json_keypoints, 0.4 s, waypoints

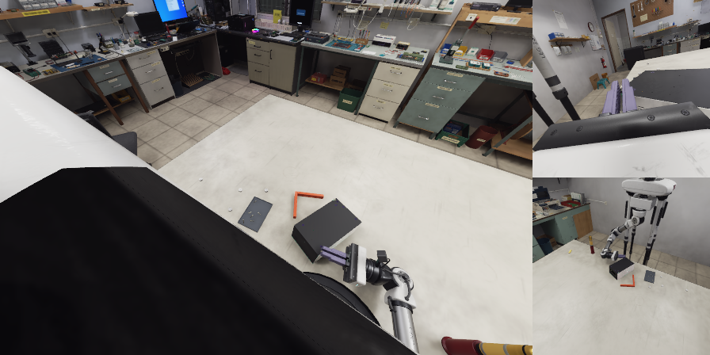R 499 -2 109, -25 96 12, 97 25 0, 6. Base. Head 35 50. Camera 233 44 710, 53 37 -77, 57 -82 0
{"arm": {"points": [528.8, -116.9, 94.9, 486.5, -4.8, 109.4, 511.7, 1.7, 109.4]}, "base": [0.0, 0.0, 0.000], "head": [0.611, 0.872]}

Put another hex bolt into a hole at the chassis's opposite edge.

{"arm": {"points": [529.8, -117.4, 92.5, 490.5, -4.4, 106.5, 509.9, 0.6, 106.6]}, "base": [0.0, -0.5, 0.000], "head": [0.609, 0.872]}
